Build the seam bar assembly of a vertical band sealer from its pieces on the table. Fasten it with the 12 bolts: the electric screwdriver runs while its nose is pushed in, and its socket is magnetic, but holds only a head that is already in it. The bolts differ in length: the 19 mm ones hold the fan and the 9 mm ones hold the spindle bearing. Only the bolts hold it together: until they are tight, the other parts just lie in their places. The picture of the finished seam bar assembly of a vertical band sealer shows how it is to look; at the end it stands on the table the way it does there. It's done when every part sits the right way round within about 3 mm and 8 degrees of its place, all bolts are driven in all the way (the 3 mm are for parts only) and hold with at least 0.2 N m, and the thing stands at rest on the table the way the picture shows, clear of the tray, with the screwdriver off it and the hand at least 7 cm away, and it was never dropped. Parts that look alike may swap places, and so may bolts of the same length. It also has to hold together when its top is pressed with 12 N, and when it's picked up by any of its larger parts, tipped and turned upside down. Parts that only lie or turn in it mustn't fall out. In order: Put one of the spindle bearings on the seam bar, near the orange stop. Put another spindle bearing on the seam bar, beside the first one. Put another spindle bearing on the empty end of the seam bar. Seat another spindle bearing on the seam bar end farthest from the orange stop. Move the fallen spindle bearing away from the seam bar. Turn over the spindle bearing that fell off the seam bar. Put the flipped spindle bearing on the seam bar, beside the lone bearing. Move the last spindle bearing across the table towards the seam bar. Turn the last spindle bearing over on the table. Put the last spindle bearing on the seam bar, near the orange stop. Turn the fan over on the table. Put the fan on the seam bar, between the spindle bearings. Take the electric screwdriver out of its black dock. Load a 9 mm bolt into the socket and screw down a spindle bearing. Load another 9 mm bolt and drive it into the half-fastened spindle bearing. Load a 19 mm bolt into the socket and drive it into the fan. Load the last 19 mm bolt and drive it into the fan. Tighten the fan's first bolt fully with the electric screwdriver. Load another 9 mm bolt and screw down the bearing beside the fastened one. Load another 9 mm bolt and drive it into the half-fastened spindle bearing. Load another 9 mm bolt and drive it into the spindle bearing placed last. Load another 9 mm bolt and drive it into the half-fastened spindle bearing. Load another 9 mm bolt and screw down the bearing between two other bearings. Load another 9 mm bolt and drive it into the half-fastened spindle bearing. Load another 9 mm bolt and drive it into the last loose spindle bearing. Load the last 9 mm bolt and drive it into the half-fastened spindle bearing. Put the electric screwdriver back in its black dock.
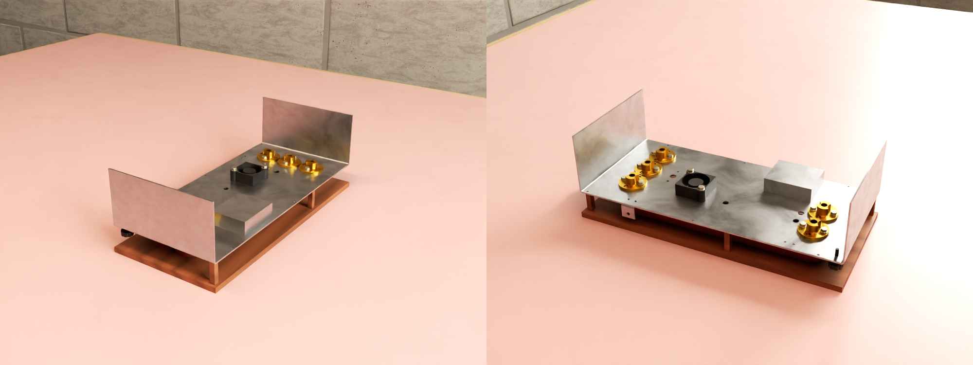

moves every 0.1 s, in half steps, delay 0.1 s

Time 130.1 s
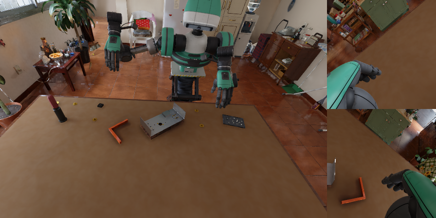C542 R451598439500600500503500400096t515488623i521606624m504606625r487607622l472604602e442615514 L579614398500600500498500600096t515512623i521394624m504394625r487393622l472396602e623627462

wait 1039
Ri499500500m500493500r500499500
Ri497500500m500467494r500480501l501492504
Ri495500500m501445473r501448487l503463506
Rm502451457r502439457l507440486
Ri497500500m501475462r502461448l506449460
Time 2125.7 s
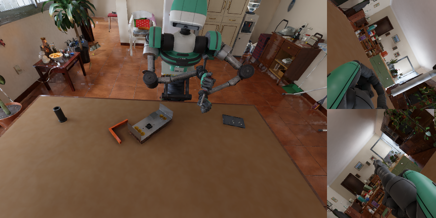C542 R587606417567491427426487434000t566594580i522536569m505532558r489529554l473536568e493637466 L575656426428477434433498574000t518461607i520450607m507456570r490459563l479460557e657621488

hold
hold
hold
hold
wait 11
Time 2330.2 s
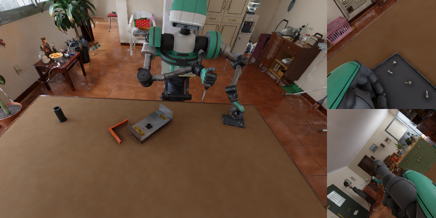C542 R589599420583491446445488417000t566594580i521536568m505532558r489529554l473536567e484632463 L649691441485596478408495540000t517462606i519444608m506457574r490460566l479460560e667626538

Lt500497500i500503500
Lt500501500i500500501
Lt500500499i500502499m500499499r500500498l500500499
Lm500500497r500500497l500500497
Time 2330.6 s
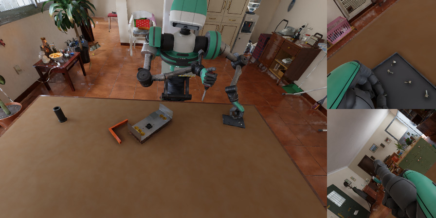C542 R589599420583491446445488417000t566594580i521536568m505532558r489529554l473536567e484632463 L649691441485596478408495540000t517461606i519447608m506457574r490460566l479460560e667626538

Lt500498499r500500497
Lm500500497r500500497l500500498
Lr500499498l500500498
Lm500499498
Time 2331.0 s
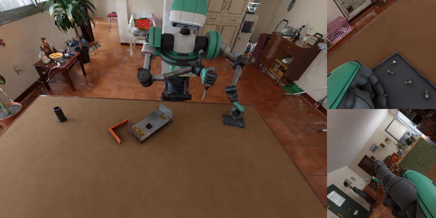C542 R589599420583491446445488417000t566594580i521536568m505532558r489529554l473536567e484632463 L649691441485596478408495540000t517461606i519448607m506457570r490460563l479460557e667627538

Lr500499499
L499502502t500499500
L499498502i500501500
L499492502
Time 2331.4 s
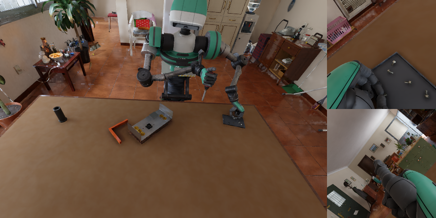C542 R589599420583491446445488417000t566594580i521536568m505532558r489529554l473536567e484632463 L649691441485596478408495540000t517461606i519448607m506456569r490459561l479460555e667627538

L499486502m500501501r500500501l500500501
L500482500
L500480500m500500502
L500484500r500500501
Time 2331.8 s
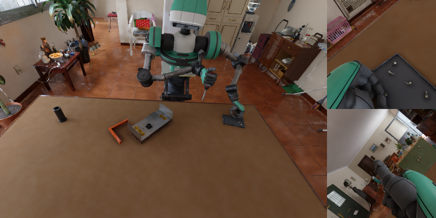C542 R589599420583491446445488417000t566594580i521536568m505532558r489529554l473536567e484632463 L649689441485596478408494540000t518461606i519448607m506457569r490459562l478460556e667625538

hold
Ll501500501
hold
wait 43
L497492501499500502500
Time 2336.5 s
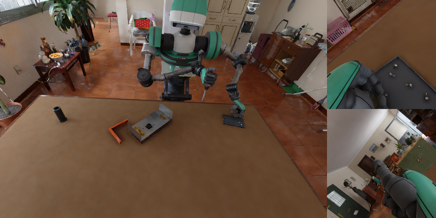C542 R589599420583491446445488417000t566594580i521536568m505532558r489529554l473536567e484632463 L649687441485596478408495540000t518461606i519448607m506456570r490459563l479460557e668625538

L488476499498504506500
R500498500499502502500 L476464496494512513500
L463466495490518522500
R498498499 L454472493488522528500
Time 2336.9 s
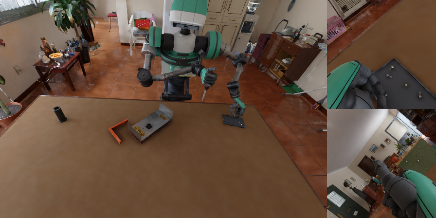C542 R589599420583491445444487418000t566594580i521536568m505532558r489529554l473536567e484632463 L645683440478595477411490544000t518461606i519448607m506456571r490459563l479460557e668623540

R498498499502502501500 L452472492487522530500
L450470493485522531500
L448472492482522531500
R499498502500502500500 L447474493480520530500
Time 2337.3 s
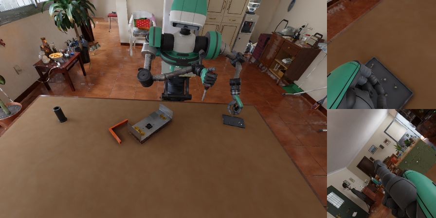C542 R589599420582492444443488418000t566594580i521536568m505532558r489529554l473536567e484632463 L634677439455585473422478559000t518461606i519448607m506456571r490459563l479460557e666625546

R500498500 L448476492478520529500
R500498500 L448476492477518528500
R498498499502502501500 L446476491476516529500
L446478491476514529500
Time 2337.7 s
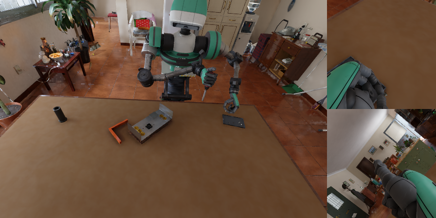C542 R589599420582491443443488419000t566594580i521536568m505532558r489529554l473536567e485632463 L623671436436570468436474572000t518461606i519448607m506456571r490459563l479460557e663627551

L446480491474512528500
R500498500499502502500 L445480492471512529500
L442480493471510529500
R500498500500502500500 L441482492470508528500
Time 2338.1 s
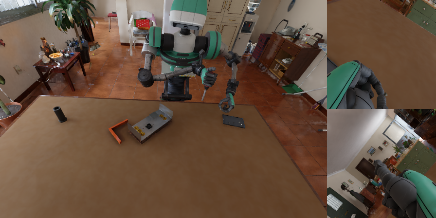C542 R589599419581491442442487420000t566594580i521536568m505532558r489529554l473536567e485632463 L611666434421549463447477582000t518461606i519448607m506456571r490459563l479460557e661629553

R499498502502502501500 L440482489470506528500
R499498502502502501500 L438486488470504528500
R500498500500502500500 L437488490469500525500
R498498499500502500500 L435490490469498525500
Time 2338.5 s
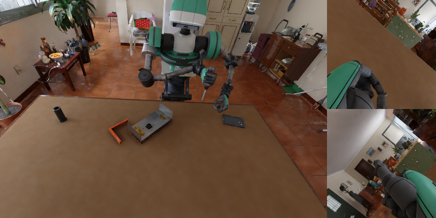C542 R588598420580492441441488421000t566594580i521536568m505532558r489529554l473536567e486633463 L599662431413525458454486588000t518461606i519448607m506456571r490459563l479460557e659634552

L435490490469498525500
L435490490468498527500
R498498499500502500500 L437490490469494525500
Re502494497 L437490490469490525500
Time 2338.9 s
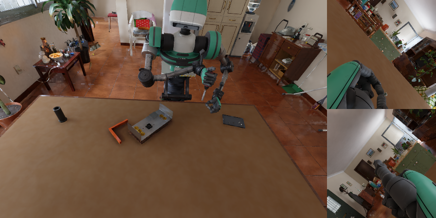C542 R588598419580491441440488421000t566594580i521536568m505532558r489529554l473536567e486633463 L586659429411500454454497589000t517461606i519448607m506456571r490459563l479460557e651644549

R500500500502502501500 L437488490470490523500
R499504502501502503500 L445488492475492519500
R499514502 L467492495487496513500
R500522500 L488498499
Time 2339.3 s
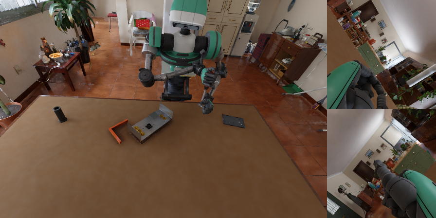C542 R588599419579492439439487422000t566594580i521536568m505532558r489529554l473536567e487632463 L575656427416478450448507585000t518461606i519448607m506456571r490459563l479460557e640655544

R502524501500500500500
R502522501
R502518501
R500514500
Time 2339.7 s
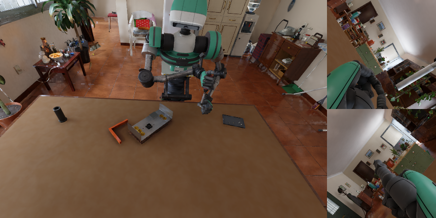C542 R588604419579491439439487422000t566594580i521536568m505532558r489529554l473536567e486634464 L574656427416477450448506585000t518461606i519448607m506456571r490459563l479460557e639656543

R500508500
hold
R500500500
hold
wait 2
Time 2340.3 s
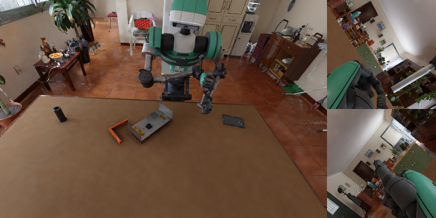C542 R588606419579491439439487422000t566594580i521536568m505532558r489529554l473536567e486635465 L574656427416477450448506585000t518461606i519448607m506456571r490459563l479460557e639656543

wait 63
L500498500499502497500t500498499i501503498
L500494500498504492500t500496498i501505497m500500498r500500498l500500498
L501490498498506489500m500500497r500500497
L503492499m500500497l500500498
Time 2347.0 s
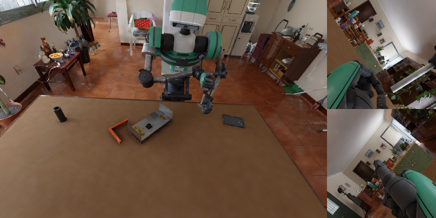C542 R588606419579491439439487422000t566594580i521536568m505532558r489529554l473536567e486635465 L574656427415480452449509586000t517461606i519448607m506456569r490459562l479460556e640655543

L502492501m500500497r499500497l500499498
L499494502m500500497l500499498
L497494501m500500497r500499497l500499498
L500494500m500500497l500499498
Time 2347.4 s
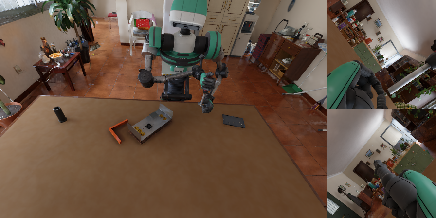C542 R588606419579491439439487422000t566594580i521536568m505532558r489529554l473536567e486635465 L574655427414481453451510586000t517461606i519448607m506456565r490459558l479459553e642654542

L501492498m500499498r500499498
Lr500499499l500499499
L500494500
hold
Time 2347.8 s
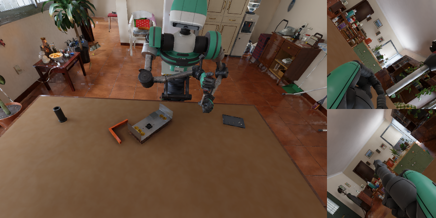C542 R588606419579491439439487422000t566594580i521536568m505532558r489529554l473536567e486635465 L574654426414481453451510586000t517461606i519448607m506455563r490458556l478458551e642654542

L499498502500498500500
L497500501500490500500
L497500501500486500500
hold
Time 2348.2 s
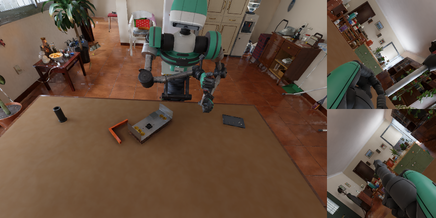C542 R588606419579491439439487422000t566594580i521536568m505532558r489529554l473536567e486635465 L574653426416481449447510584000t517461606i519448607m506455563r490457556l478458551e639655544

L498498499500500500500
L500498500500510500500
L502498501500516500500
L502498501500520500500
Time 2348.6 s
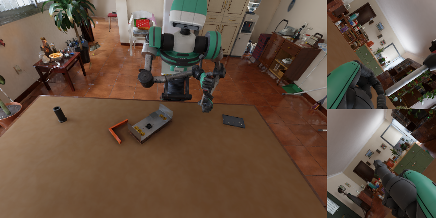C542 R588606419579491439439487422000t566594580i521536568m505532558r489529554l473536567e486635465 L574653426415481451449510585000t517461606i519448607m506455563r490457556l478458551e638656545

L503500502500518500500
hold
L503498502500500500500t501496498
L499496502500490500500
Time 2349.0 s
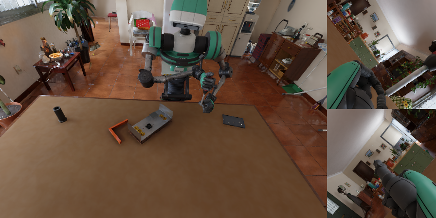C542 R588606419579491439439487422000t566594580i521536568m505532558r489529554l473536567e486635465 L574653427411481459457510590000t517461606i519448607m506455563r490457556l478458551e648651538

L500496500500486500500
L498498499
hold
hold
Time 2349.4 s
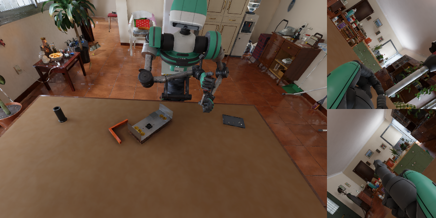C542 R588606419579491439439487422000t566594580i521536568m505532558r489529554l473536567e486635465 L574653426414481453451510587000t518461606i519448607m506455563r490457556l478458551e642654542

hold
hold
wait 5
Lt501498499i501503498
L499502502m500500502r500500501l501501501
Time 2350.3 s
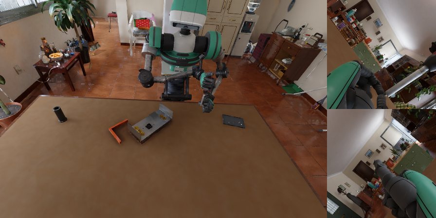C542 R588606419579491439439487422000t566594580i521536568m505532558r489529554l473536567e486635465 L574653426414481453451510587000t518461606i519448607m506455563r490457556l478458551e642654542

L499506502t500499500i500502499m500501503r500501502l501501502
L500508500m500501503r500501503
L500508500m500501503l500501502
L499508502m500500503r500500502l500501502
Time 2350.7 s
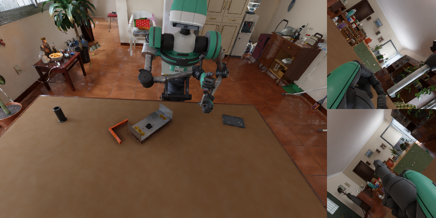C542 R588606419579491439439487422000t566594580i521536568m505532558r489529554l473536567e486635465 L574654426414481453451510587000t518461606i519448607m506456566r490458558l479459553e642654542

Lr500500502l500501502
Li500501499m500500502
L500500500m500500502r500501502l500500501
Lt499500500
Ll501500501
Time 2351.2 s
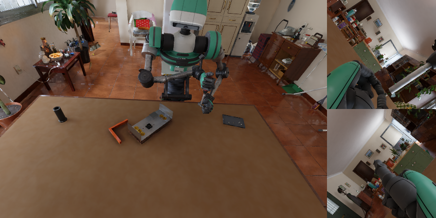C542 R588606419579491439439487422000t566594580i521536568m505532558r489529554l473536567e486635465 L574655427414481453451510587000t518461606i519448607m507457569r490459562l478460556e642654542

Lm500500501
Lt500499500
hold
hold
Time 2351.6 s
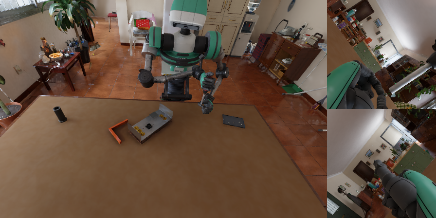C542 R588606419579491439439487422000t566594580i521536568m505532558r489529554l473536567e486635465 L574655427414481453451510587000t517461606i519448607m507457570r490459562l479460556e642654542

hold
hold
hold
Li500501500
hold
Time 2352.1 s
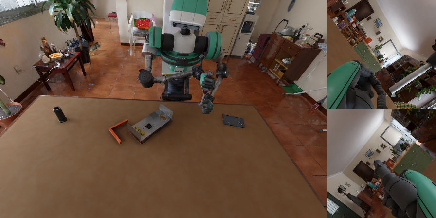C542 R588606419579491439439487422000t566594580i521536568m505532558r489529554l473536567e486635465 L574655427414481453451510587000t517461607i519448607m507457570r490459562l479460556e642654542

hold
hold
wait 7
Lt501499499
hold
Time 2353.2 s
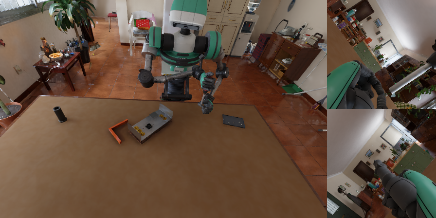C542 R588606419579491439439487422000t566594580i521536568m505532558r489529554l473536567e486635465 L574655427414481453451510587000t517461607i519448608m507457570r490459562l479460556e642654542

hold
hold
hold
hold
